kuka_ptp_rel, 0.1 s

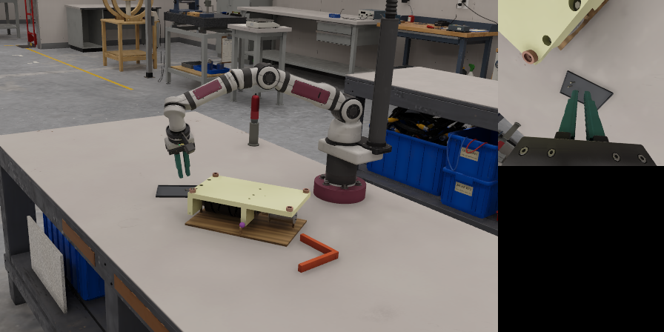R joints 16 63 50 -47 94 64, 465 -214 91, -27 -26 -93, 95 -24 -21, 11. Camera 1306 1280 699, -56 -77 -32, -81 58 4

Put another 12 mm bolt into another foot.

PTP_REL {A1 0.94, A2 -0.37, A3 0.73, A4 1.60, A5 -1.24, A6 3.22}
